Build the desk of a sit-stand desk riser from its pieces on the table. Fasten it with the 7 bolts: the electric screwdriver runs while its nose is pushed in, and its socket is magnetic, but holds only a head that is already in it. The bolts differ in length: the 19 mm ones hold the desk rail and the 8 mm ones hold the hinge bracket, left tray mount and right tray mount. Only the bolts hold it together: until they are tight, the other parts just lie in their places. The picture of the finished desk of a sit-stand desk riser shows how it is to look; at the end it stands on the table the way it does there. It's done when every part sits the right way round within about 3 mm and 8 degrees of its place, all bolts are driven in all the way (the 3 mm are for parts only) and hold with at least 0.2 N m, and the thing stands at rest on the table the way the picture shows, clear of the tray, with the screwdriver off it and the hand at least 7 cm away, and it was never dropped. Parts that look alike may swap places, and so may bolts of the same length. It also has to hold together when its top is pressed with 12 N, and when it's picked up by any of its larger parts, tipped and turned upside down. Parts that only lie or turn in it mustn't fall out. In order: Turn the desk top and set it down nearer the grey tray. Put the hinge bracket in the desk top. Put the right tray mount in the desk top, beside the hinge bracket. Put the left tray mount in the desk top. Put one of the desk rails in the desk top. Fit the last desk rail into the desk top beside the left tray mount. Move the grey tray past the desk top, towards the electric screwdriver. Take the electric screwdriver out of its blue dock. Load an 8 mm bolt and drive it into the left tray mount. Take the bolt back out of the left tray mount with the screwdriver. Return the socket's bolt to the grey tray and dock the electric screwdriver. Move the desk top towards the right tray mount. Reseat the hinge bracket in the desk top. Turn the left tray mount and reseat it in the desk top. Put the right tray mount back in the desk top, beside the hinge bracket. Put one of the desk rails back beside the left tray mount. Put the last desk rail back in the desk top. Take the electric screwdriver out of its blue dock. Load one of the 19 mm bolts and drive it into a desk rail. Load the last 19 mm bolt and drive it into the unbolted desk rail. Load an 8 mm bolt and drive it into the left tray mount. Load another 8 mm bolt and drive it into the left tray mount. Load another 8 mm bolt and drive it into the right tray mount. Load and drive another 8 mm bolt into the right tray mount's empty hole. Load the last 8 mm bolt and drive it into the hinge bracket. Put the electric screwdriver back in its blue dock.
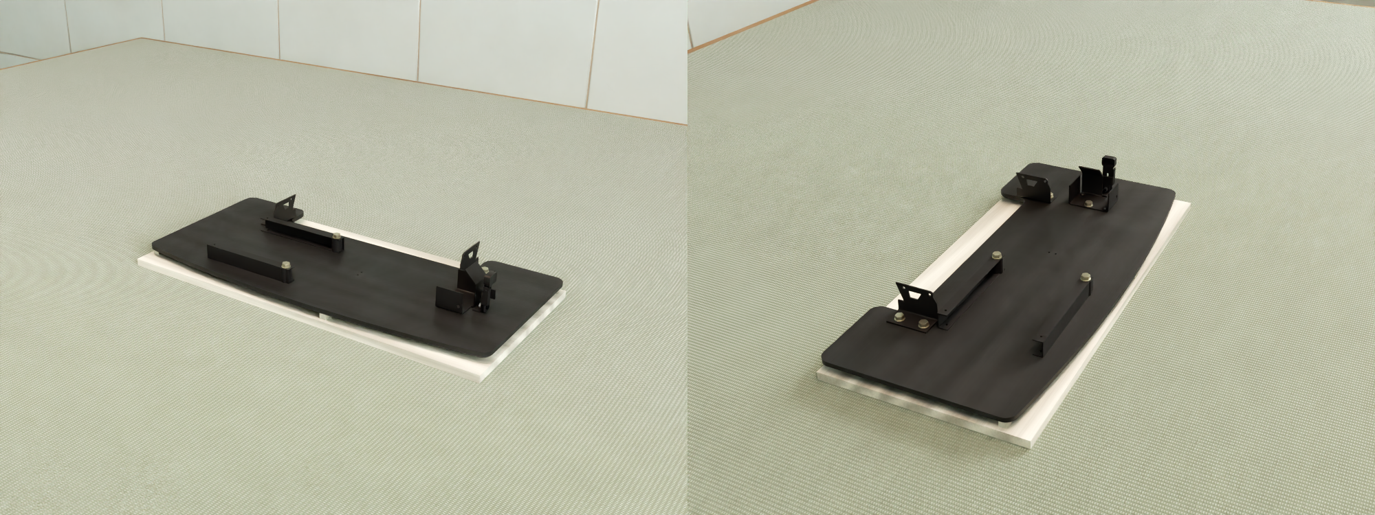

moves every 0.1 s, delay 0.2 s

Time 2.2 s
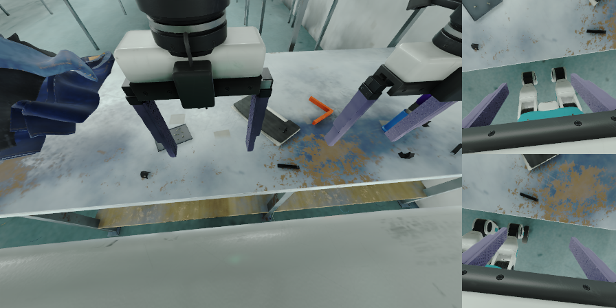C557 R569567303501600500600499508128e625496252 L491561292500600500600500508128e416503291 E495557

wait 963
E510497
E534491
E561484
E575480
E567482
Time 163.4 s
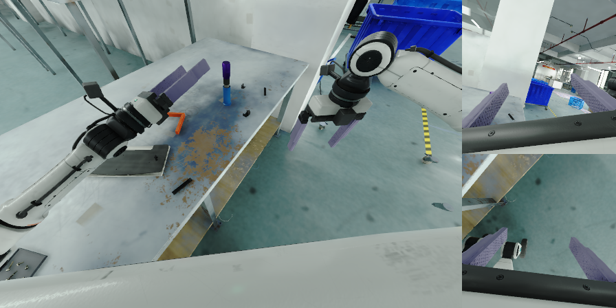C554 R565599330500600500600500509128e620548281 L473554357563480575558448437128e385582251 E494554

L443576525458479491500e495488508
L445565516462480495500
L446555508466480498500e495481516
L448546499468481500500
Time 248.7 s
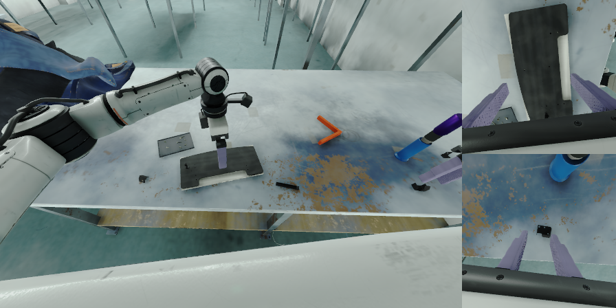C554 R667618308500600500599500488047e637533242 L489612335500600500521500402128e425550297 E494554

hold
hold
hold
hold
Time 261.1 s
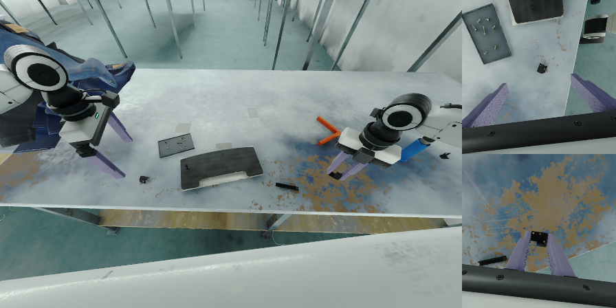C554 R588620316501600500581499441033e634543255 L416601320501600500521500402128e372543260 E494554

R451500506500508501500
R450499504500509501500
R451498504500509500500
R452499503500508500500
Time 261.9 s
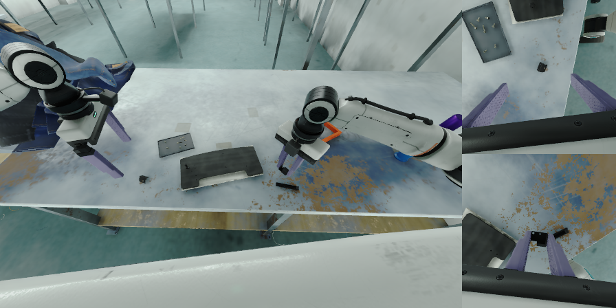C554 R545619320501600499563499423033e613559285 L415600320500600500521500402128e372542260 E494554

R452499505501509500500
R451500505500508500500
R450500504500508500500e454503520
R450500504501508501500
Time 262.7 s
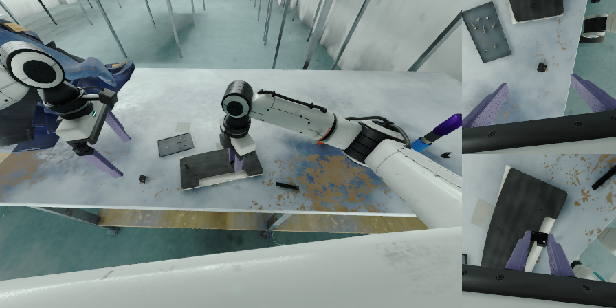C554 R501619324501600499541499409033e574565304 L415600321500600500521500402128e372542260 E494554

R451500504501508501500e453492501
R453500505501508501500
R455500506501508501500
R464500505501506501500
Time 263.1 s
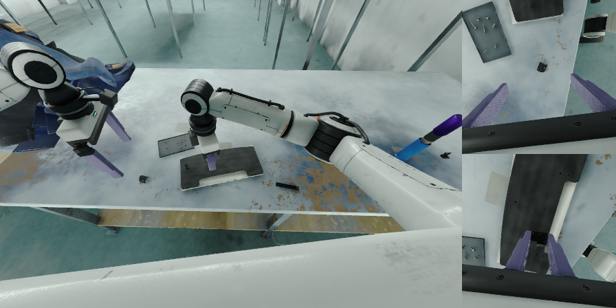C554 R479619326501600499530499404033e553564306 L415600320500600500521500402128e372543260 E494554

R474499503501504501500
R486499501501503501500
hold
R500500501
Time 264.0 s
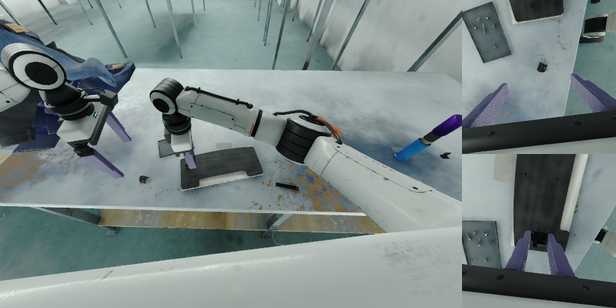C554 R465619328500600500521500402033e535561303 L415601320500600500521500402128e372543260 E494554

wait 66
R500505500499500499500
R500512500
R499516500
R497515500
R497511499
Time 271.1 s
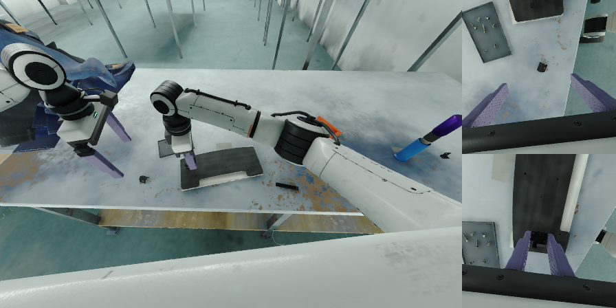C554 R465622328501600499521499402032e535562302 L415601320500600500521500402128e372543260 E494554

R498507499
R499504500
R499503501
hold
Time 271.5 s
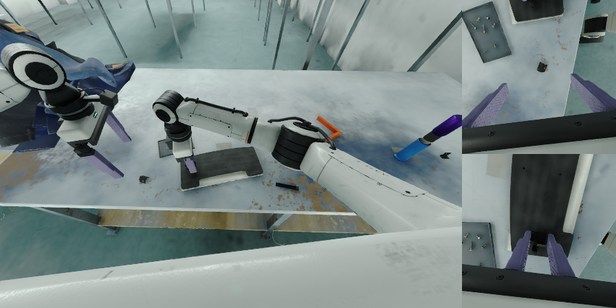C554 R464627328501600499521499402032e534564301 L415601320500600500521500402128e372543260 E494554

R500502500
hold
R501502501
hold
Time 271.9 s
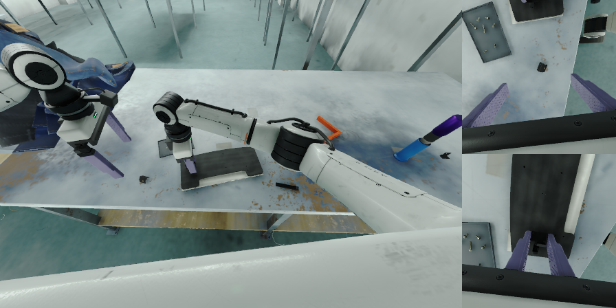C554 R464628328501600499521499402032e533564301 L415601320500600500521500402128e372543260 E494554

hold
R500501500
hold
hold
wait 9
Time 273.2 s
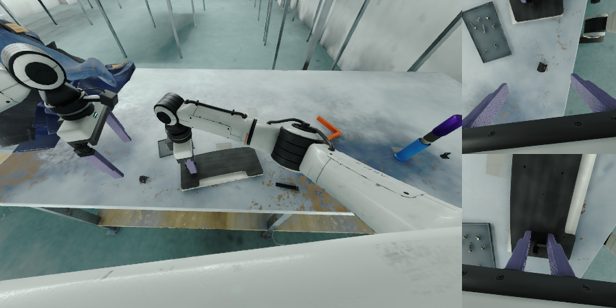C554 R464628328501600499521499402032e533564301 L415601320500600500521500402128e372543260 E494554

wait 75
R500498500
R500497500
hold
hold
hold
hold
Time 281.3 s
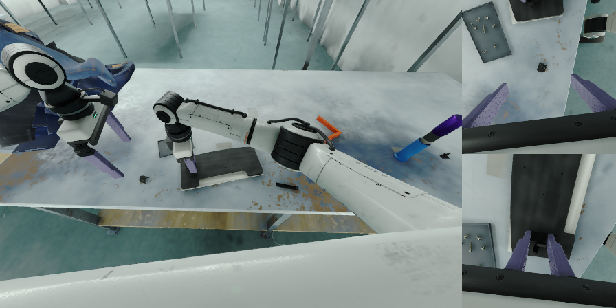C554 R464628328501600499520499402032e533564301 L415601320500600500521500402128e372543260 E494554

R500501500
R500502500
R501502500
hold
R500501500
hold
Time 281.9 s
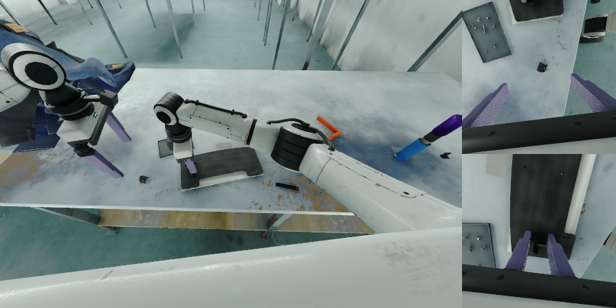C554 R464628328501600499521499402032e533564301 L415601320500600500521500402128e372543260 E494554

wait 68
R501500500500500500514
R501500500500500500509
hold
hold
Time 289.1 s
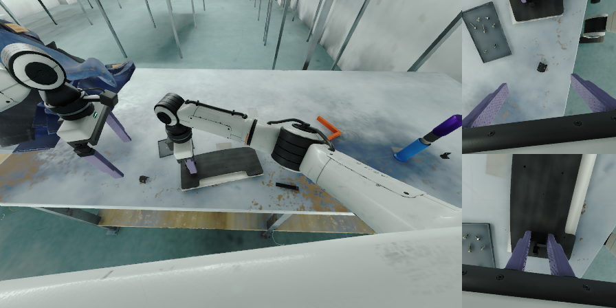C554 R464628328500600499521499402032e533564301 L415601320500600500521500402128e372543260 E494554

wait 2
R499499500
R499496500
R500492500
R500489500
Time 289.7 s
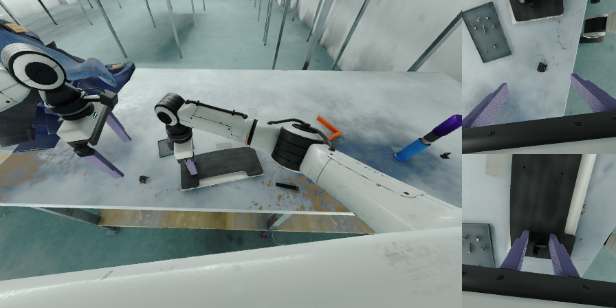C554 R464628328501600499521499402041e533564301 L415601320500600500521500402128e372543260 E494554

R499485500
R498476501e498486505
R499471501
R499475501
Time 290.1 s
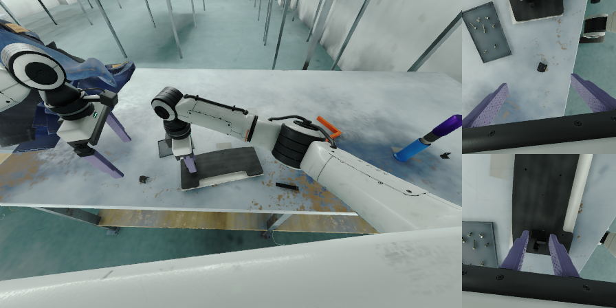C554 R464623328501600499521499402041e533562302 L415601320500600500521500402128e372543260 E494554

R500483500
R500491500
hold
hold
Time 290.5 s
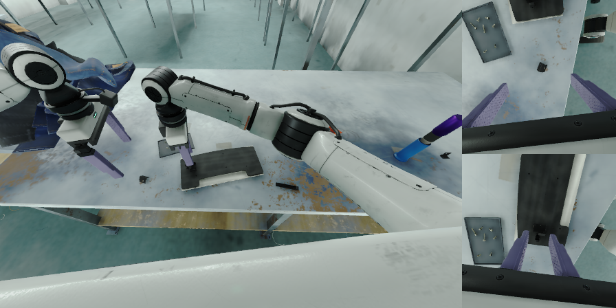C554 R463613328501600499521499402041e533557303 L415601320500600500521500402128e372543260 E494554

hold
hold
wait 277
R502499500 L500501500499498500488
R507497500 L500505500498493501500
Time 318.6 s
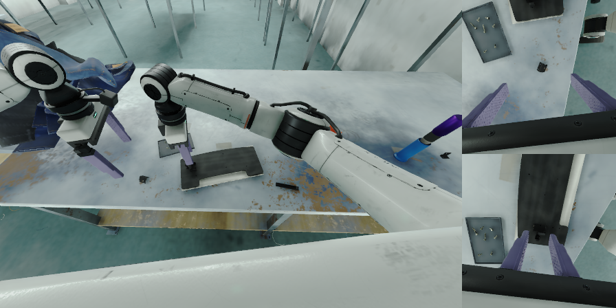C554 R463612329501600499521499402041e533557304 L415601320500600500521500402128e372543260 E494554

R513494499 L500511500498486503462
R518491499 L501517500497479504500
R520490500 L502520500495474505461
R516492500 L502522500494472506500
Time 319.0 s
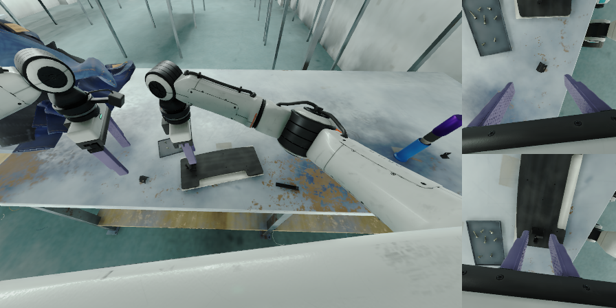C554 R467610328500600499521499402041e536557305 L416604321498600497536498407092e373543262 E494554

R511495500 L502523499495472506475
L502522498495472505500
L503521499495472505500
L503520500496473506500
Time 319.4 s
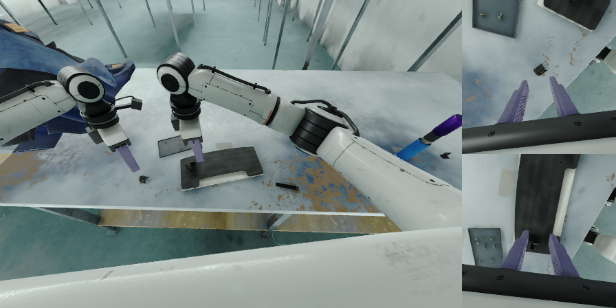C554 R473607328500600499521499402041e543558306 L416612320493599488568496427044e378548268 E494554

L503518500496476505500
L503513500497482503500
L502509500498489502500
L500504500500495501500
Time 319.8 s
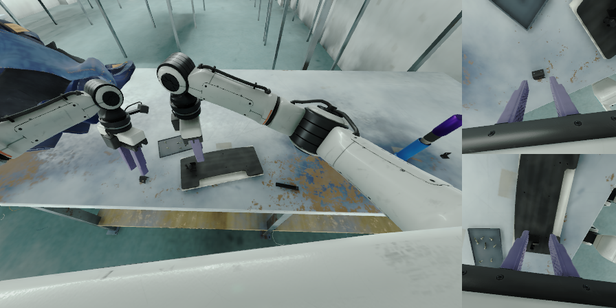C554 R474607328501600499521499402041e543558306 L418622320493597476593498463044e383552272 E494554

hold
hold
hold
hold
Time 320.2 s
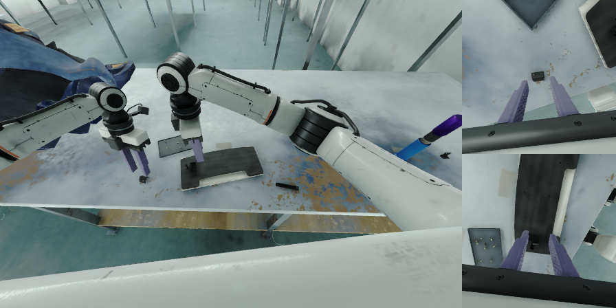C554 R474607328501600499521499402041e543558306 L418624320493597476595499470044e384554273 E494554

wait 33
L500503500500500500503
L499510498
L498516497
L498515497500500500495e499502499
Re501497502 L499511498
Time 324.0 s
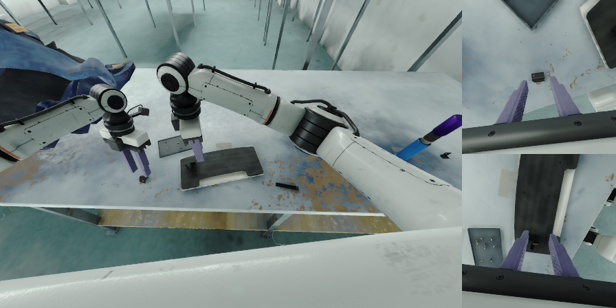C554 R473607328501600499521499402041e543558306 L418625320493597476595499470046e384555273 E494554

L499508498
L499508498
L499507499
L499505499
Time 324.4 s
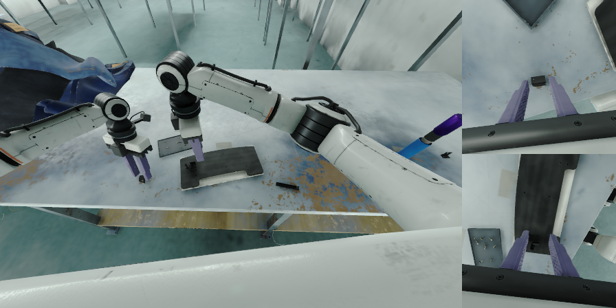C554 R474606328501600499521499402041e543556307 L417630319493597475595499470042e384555272 E494554

hold
hold
L501500500500500500460
L501500500500500500460
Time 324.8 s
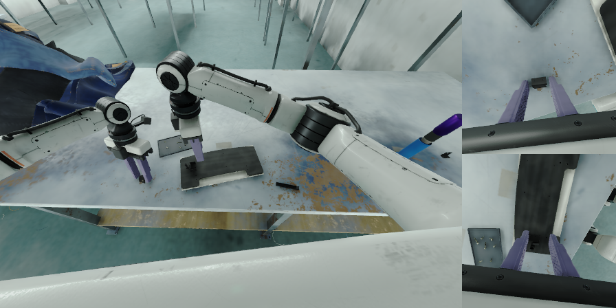C554 R473606328501600499521499402041e543556307 L417632318493597476595499470042e383556272 E494554

L500500500500500500460
hold
L500500500500500500471
hold
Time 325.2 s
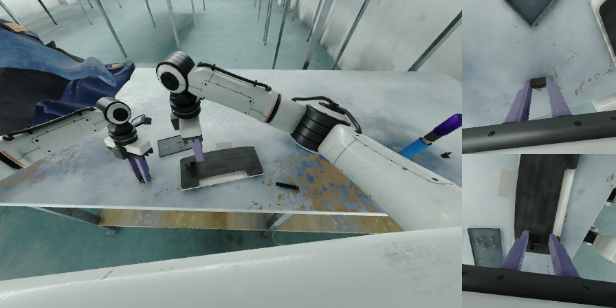C554 R474606328501600499521499402041e543556307 L417632318493597476595499470029e383556272 E494554

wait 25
R502500499499501502500 L500496500
R506500499497504507500 L501488501
R511499498495508513504 L505479502500498499500
R516498498494512520500 L513472503499495494500
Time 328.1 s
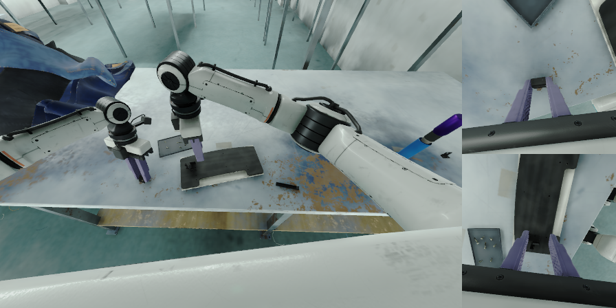C554 R474606328500600499520499402041e544557307 L417632318493597475595499470029e383556272 E494554

R519496497492515525500 L524471503499490488500
R521494497491516527500 L538479504499484482500
R521493497491516527505 L547486505499480478500
R521493498491516526500 L550488506499479476500e495508490
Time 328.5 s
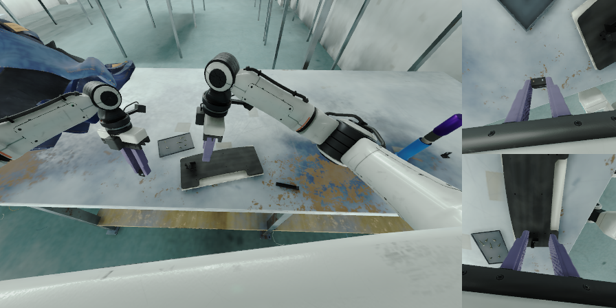C554 R480605327470595492504493400041e565568304 L423621319504597475597490478029e383553272 E494554

R520493498491516527500 L550487507500479475500
R521493499491516527500 L549487509500479475500
R522492500491516527500 L549487509499478475500
R522491502491516527500 L548486509499478475500
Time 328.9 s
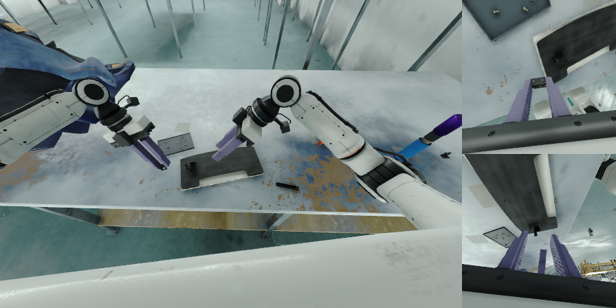C554 R490602326433574494485478404046e589582288 L444615322544588481590457507029e381557268 E494554

R519492503492515526503 L547486509500479475500
R513494503493513522500 L546486510500479475500e496519478
R504498503495510516500 L545486510500478475500
R493501503498505509500 L543486509500479476500
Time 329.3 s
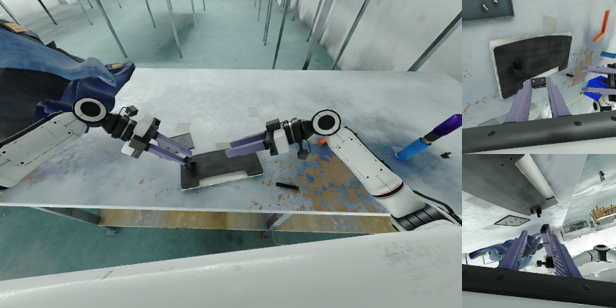C554 R499599326411546504476460412046e603592264 L463609326573569497566432531029e379565260 E494554

R488503503499501503494 L538487508500481479500
R492502501 L528490506500486484500
R498501500 L517493503501491489500
R500500500500500500505
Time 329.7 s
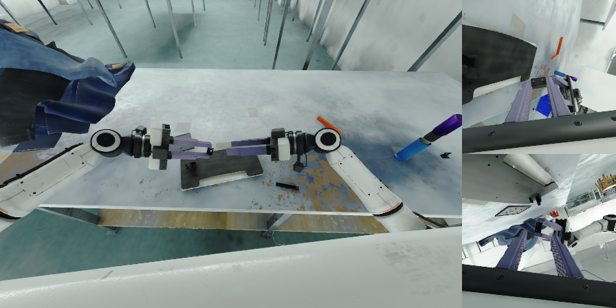C554 R499598327405527513475450417049e602596257 L482603330589539522526415547029e380574252 E494554

L502499500500499499500
hold
hold
hold
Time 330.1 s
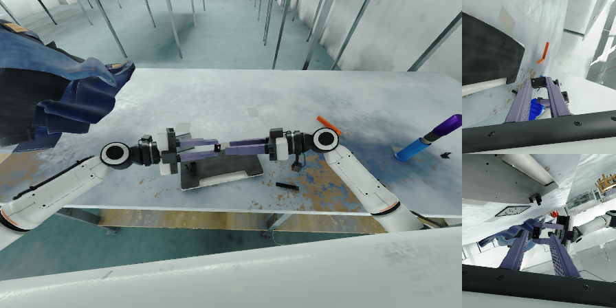C554 R498599328405527513475450417044e601596257 L488601331590527533509413549029e381578250 E494554

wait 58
R500500500500500500467
R498501500
R495501500500501501465
R494501501500501502500
R493502501
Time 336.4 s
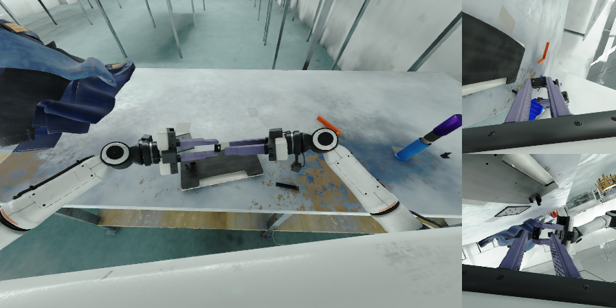C554 R497599328405527513475450417044e601597257 L488601331590527533509413549029e381578250 E494554

R492502501
R491501501
R492501501
R493502501
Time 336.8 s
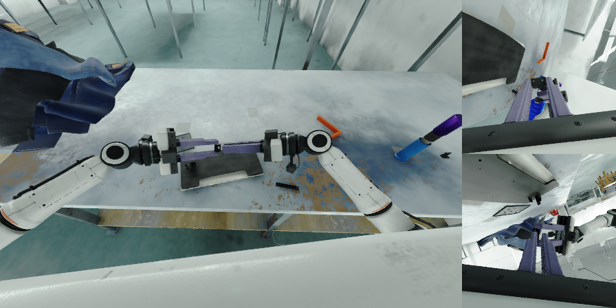C554 R494600328404525513475449417009e599598258 L488601331590528533509413549029e381578250 E494554

R494503501
R495502501
R497501501
hold
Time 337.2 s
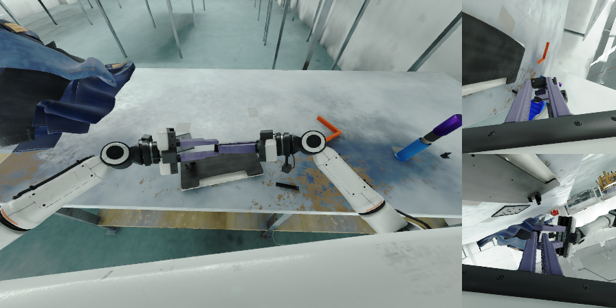C554 R491600329404525513475449417009e597599259 L488601331590527533509413549029e381578250 E494554

hold
R500500500500500500491
hold
hold
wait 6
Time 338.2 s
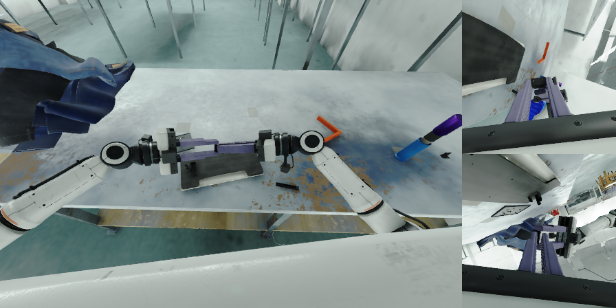C554 R490601329404525513475449417009e596599259 L488601331590527533509413549029e381578250 E494554

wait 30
L500500500500500500515
L500500500500500500506
hold
hold
hold
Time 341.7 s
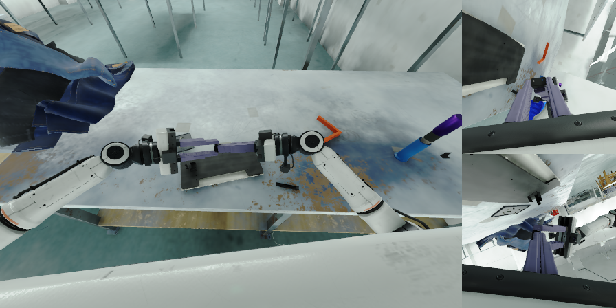C554 R490601329404525513475449417000e596599259 L488601331590527533509413549029e381578250 E494554

hold
L499500499
L493499497
L484496495
L473495493
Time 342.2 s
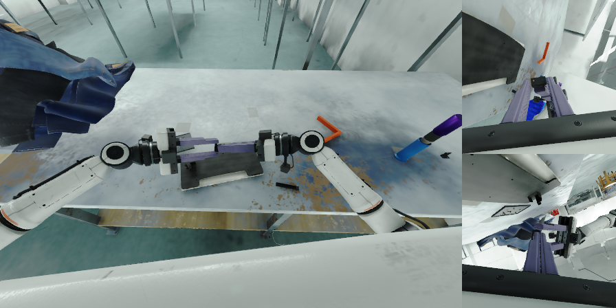C554 R490601329404525513475449418000e596599259 L488601331590527533509413549035e381578250 E494554

R499500499 L465495492e485488480
R498502498503496498500 L459495491
R495504496508490495500 L456495491
R493505494513484492500 L455496491
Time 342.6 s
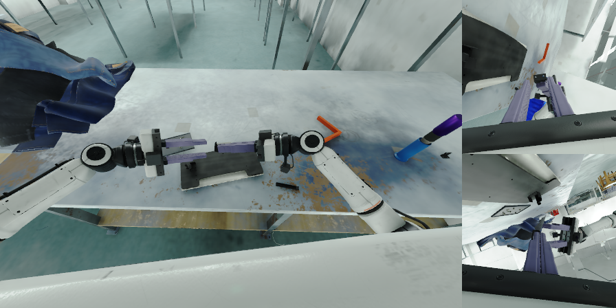C554 R490601329404525513475449417000e596599259 L477599328590528533509413549035e376574243 E494554

R491507492517480489500 L456496491
R491508491519478488500 L457495491
R492509491520477488500 L457495490e490480484
R492509492520477488500 L457496490
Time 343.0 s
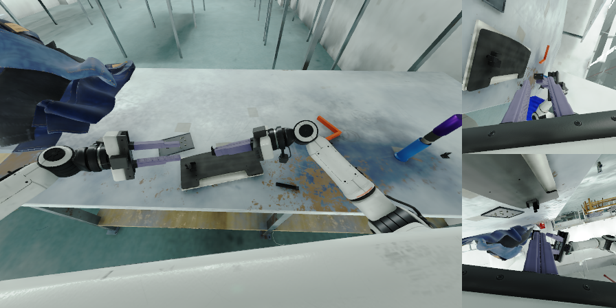C554 R488603327406533500487464408000e593596269 L460597324590528533509413549035e370567233 E494554

R492509493520477487500 L458497491
R492509494520477487500 L459497491
R492509494520477488500 L460496491e498494490
R492509494520477488500 L469496493
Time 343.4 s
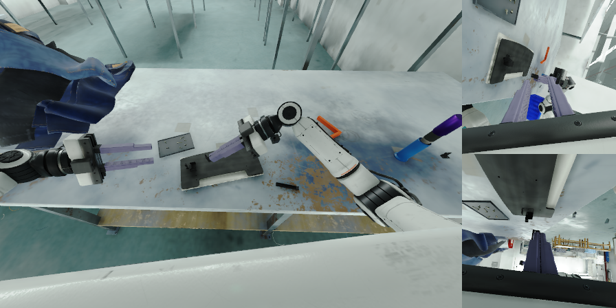C554 R484607323419556481522497402000e587590282 L438595320590528533509413549035e366559226 E494554

R492509494520477487500 L480499495e501504495
R493508495520477487500 L490499498
R493508496520477487500
R493507497520477488500
